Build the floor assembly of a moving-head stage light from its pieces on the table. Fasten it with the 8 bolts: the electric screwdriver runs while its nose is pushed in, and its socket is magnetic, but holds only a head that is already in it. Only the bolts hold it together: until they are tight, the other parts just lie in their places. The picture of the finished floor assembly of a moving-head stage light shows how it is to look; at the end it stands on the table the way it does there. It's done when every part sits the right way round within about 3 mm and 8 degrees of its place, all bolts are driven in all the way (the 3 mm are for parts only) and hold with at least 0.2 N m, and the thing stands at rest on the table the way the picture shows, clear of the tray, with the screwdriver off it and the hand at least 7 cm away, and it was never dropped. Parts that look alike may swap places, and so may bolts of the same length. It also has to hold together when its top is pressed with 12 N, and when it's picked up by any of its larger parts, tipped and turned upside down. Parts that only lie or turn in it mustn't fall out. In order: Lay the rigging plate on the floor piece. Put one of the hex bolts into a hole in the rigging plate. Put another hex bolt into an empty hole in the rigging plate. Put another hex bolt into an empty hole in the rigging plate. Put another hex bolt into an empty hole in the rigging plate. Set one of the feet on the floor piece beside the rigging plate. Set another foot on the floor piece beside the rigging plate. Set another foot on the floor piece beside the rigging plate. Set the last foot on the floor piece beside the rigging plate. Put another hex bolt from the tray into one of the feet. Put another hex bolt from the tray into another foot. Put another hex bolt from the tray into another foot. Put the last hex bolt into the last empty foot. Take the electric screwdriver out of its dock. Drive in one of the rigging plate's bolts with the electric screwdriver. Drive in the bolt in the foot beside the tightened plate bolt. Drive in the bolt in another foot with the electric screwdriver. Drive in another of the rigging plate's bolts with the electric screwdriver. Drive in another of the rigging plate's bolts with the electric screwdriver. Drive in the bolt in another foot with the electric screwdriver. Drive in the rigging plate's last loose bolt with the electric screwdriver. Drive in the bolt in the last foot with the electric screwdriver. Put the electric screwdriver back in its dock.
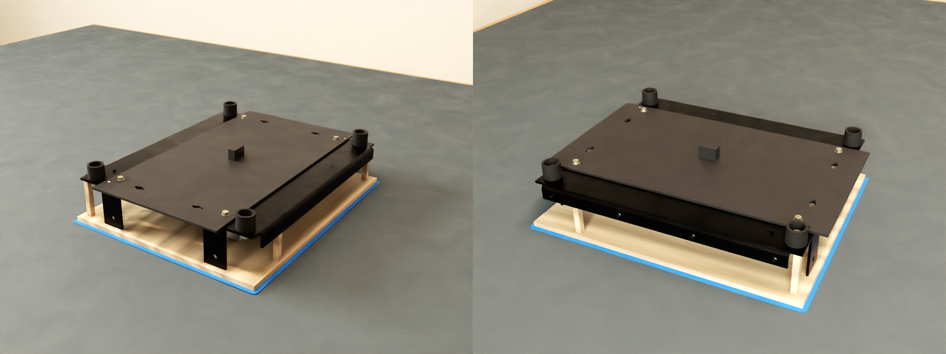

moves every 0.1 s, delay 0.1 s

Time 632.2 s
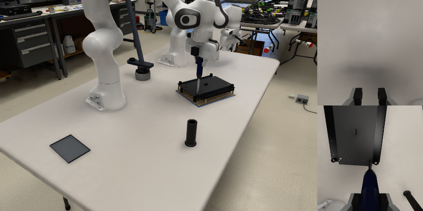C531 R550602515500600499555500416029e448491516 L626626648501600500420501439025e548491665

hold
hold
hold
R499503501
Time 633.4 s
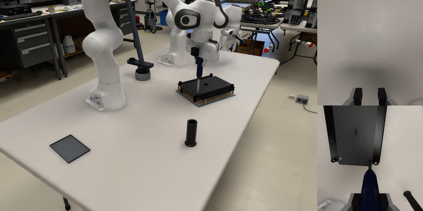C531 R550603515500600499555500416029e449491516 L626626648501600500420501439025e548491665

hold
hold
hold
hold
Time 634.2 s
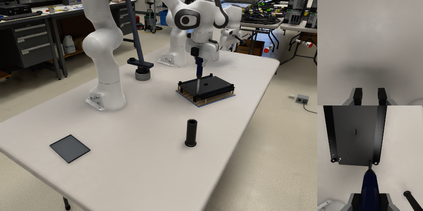C531 R550603515500600499555500416029e449491516 L626626648501600500420501439025e548491665

hold
hold
hold
hold
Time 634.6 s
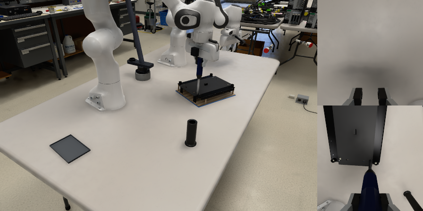C531 R550603515500600499555500416029e449491516 L626626648501600500420501439025e548491665

hold
hold
hold
hold
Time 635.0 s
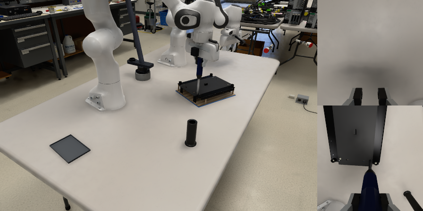C531 R550603515500600499555500416029e449491516 L626626648501600500420501439025e548491665

hold
hold
hold
hold
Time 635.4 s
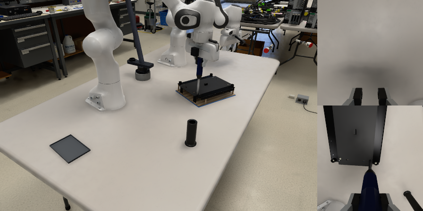C531 R550603515500600499555500416029e449491516 L626626648501600500420501439025e548491665

hold
hold
hold
hold
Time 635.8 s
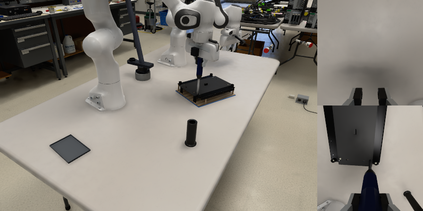C531 R550603515500600499555500416029e449491516 L626626648501600500420501439025e548491665

hold
hold
hold
hold
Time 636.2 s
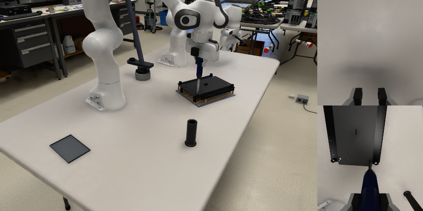C531 R550603515500600499555500416029e449491516 L626626648501600500420501439025e548491665

hold
hold
hold
hold
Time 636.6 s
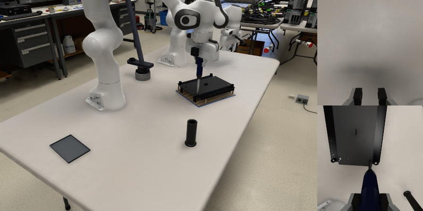C531 R550603515500600499555500416029e449491516 L626626648501600500420501439025e548491665

hold
R500500500
R500495500
R500489500
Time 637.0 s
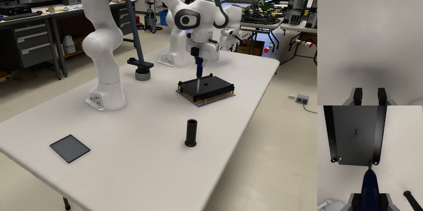C531 R550602515499600499555500416029e448491516 L626626648501600500420501439025e548491665

R500483499
R503483493
R504491487
R504499487
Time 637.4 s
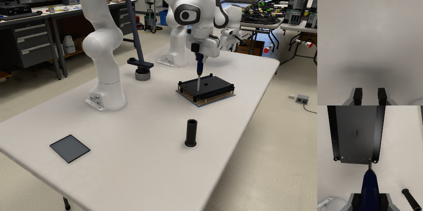C531 R551597513500600500555500416029e446490517 L626626648501600500421501439025e548491665

R503502491
R501503495
R500503497
hold
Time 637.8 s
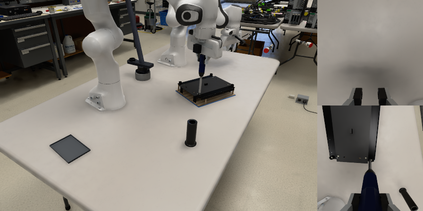C531 R552598509500600500555500416029e447491516 L626626648501600500420501439025e548491665

hold
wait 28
R500500499
R500502499
R500503499
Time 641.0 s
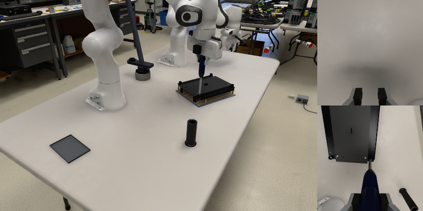C531 R552598509500600500555500416029e447491516 L626626648501600500420501439025e548491665

R500503500
R500503500
R500502500
R500501499
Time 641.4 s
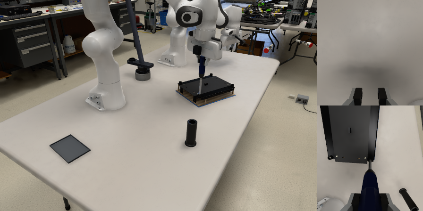C531 R552599509500600500555500416029e448491516 L626626648501600500420501439025e548491665

R499500499
hold
R500501499
hold
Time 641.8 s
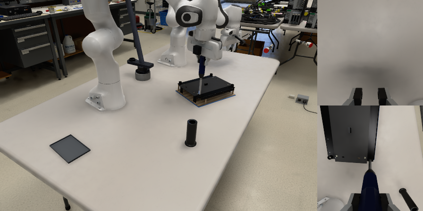C531 R552599509500600500555500416029e448491516 L626626648501600500420501439025e548491665

hold
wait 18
R500500499
hold
hold
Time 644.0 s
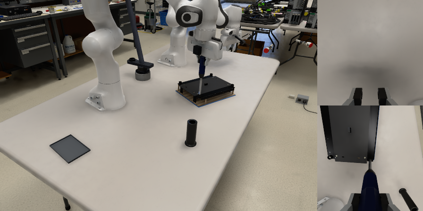C531 R552599508500600500555500416029e448491515 L626626648501600500420501439025e548491665

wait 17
R500501500
R500503500
R500504500
R499505500
hold
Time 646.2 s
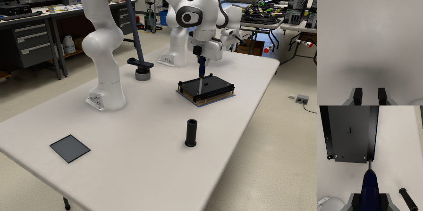C531 R552599508500600500555500416029e448491515 L626626648501600500420501439025e548491665

hold
hold
R500502500
R500500500
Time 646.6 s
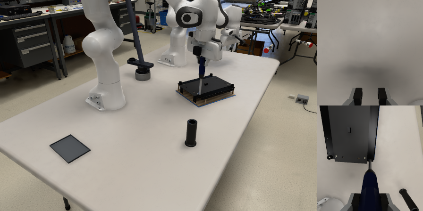C531 R552600508500600500555500416029e448491515 L626626648501600500420501439025e548491665

R500499500
hold
hold
hold
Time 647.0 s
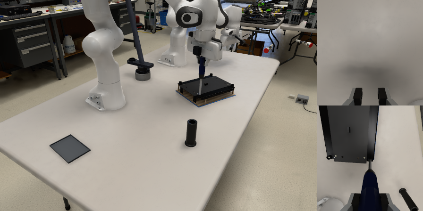C531 R552599508500600499555500416029e448491515 L626626648501600500420501439025e548491665

hold
hold
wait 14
R500502500
R500503500
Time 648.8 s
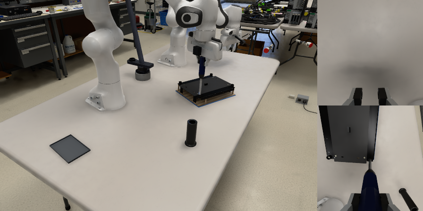C531 R552599508500600499555500416029e448491515 L626626648501600500420501439025e548491665

hold
R500503500
R500504500
hold
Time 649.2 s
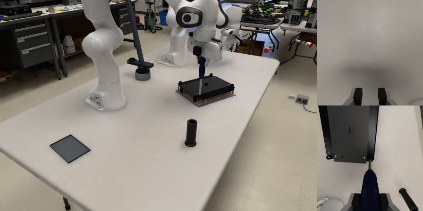C531 R552600508500600499555500416029e449491515 L626626648501600500420501439025e548491665

hold
hold
R500504501
hold
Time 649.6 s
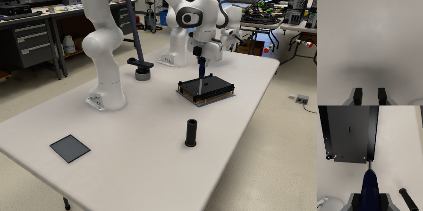C531 R552600508499600499555500416029e449491515 L626625648501600500420501439025e548491665

hold
hold
R499504500
hold
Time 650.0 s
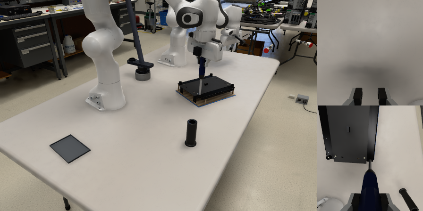C531 R552600508499600499555500416029e449491515 L626626648501600500420501439025e548491665

hold
hold
hold
R500504500
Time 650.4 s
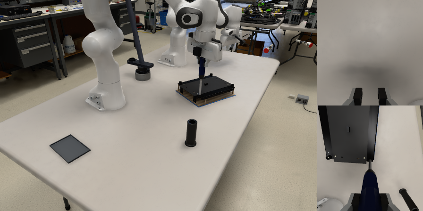C531 R552600508500600499555500416029e449491515 L626626648501600500420501439025e548491665

hold
hold
hold
R500504500
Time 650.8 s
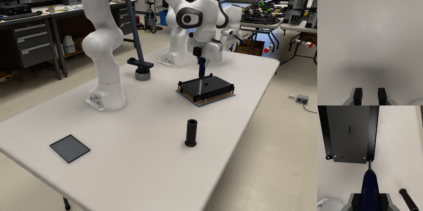C531 R552600508499600499555500416029e449491515 L626626648501600500420501439025e548491665

hold
R499504501
R499504501
hold
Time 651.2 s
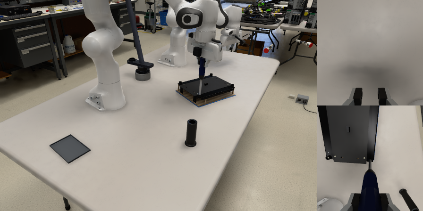C531 R552601508500600499555499416029e449491515 L626625648501600500420501439025e548491665

R500504500
hold
hold
hold
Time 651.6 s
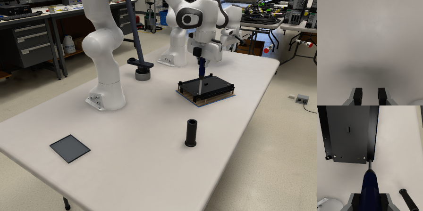C531 R552601508500600499555500416029e449491515 L626626648501600500420501439025e548491665

hold
R500504500
hold
hold
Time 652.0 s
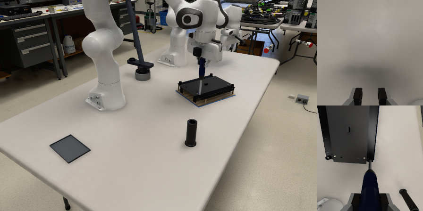C531 R552601508499600499555500416029e449491515 L626626648501600500420501439025e548491665

R499504500
hold
hold
R500504501
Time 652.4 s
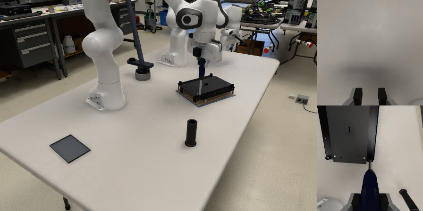C531 R552601508500600499555500416029e449491515 L626626648501600500420501439025e548491665

hold
hold
hold
hold
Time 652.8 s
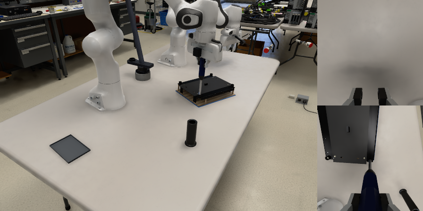C531 R552601508500600499555500416029e449491515 L626626648501600500420501439025e548491665

R500504500
hold
hold
hold
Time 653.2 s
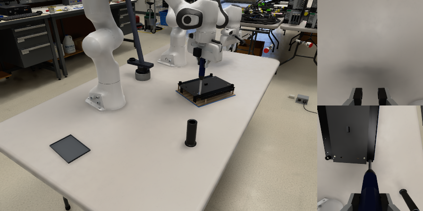C531 R552601508499600499555500416029e450491515 L626626648501600500420501439025e548491665

R499504500
hold
hold
R500504501
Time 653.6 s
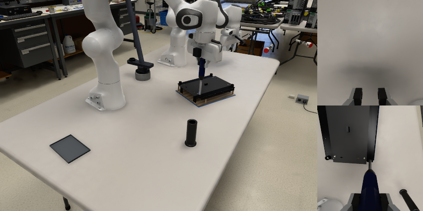C531 R552601508500600499555500416029e449491515 L626626648501600500420501439025e548491665

hold
hold
hold
hold
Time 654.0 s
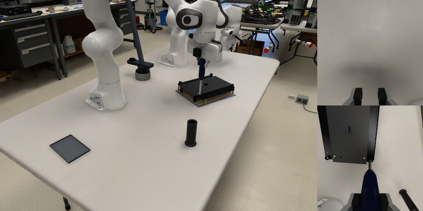C531 R552602508500600499555500416029e450491515 L626626648501600500420501439025e548491665

hold
hold
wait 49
R500499500
R500493500
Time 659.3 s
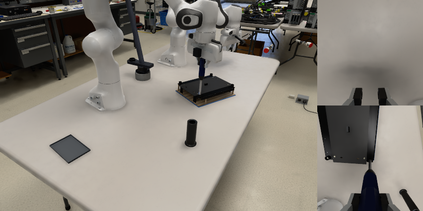C531 R552601508500600499555500416029e449491515 L626626648501600500420501439025e548491665

R499485498
R498477494
R496471483
R492471471e481499498
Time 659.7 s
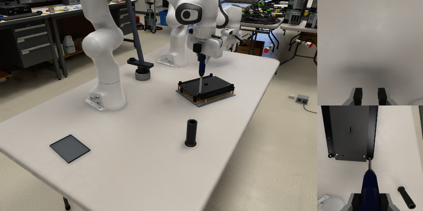C531 R551593505500600500555500417029e444490516 L626626648501600500420501439025e548491665

R490474460
R489480454
R487486450
R486490448
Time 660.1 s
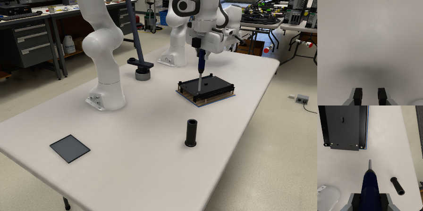C531 R546585487500600500555500417029e438490515 L626626648501600500420501439025e548491665

R486492447
R487494447
R488495447
R488496447
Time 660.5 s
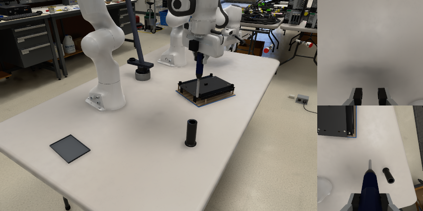C531 R540582465500600500555500417029e438490512 L626626648501600500420501439025e548491665

R488496448
R488495449
R488496450
R488500452
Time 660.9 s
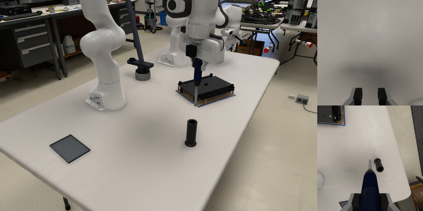C531 R535581443500600500555500417029e442490508 L626625648501600500420501439025e548491665

R490506462
R493512474
R497521486
R500531494
